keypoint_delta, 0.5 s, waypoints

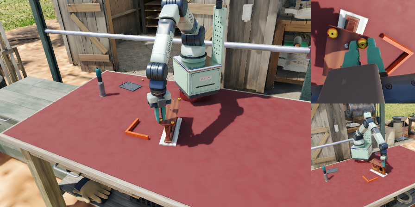R -20 602 916, 0 100 1, -96 0 -29, 17. Camera 760, -3 50 87, 100 7 0

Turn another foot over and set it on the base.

R498507504496500499504500502
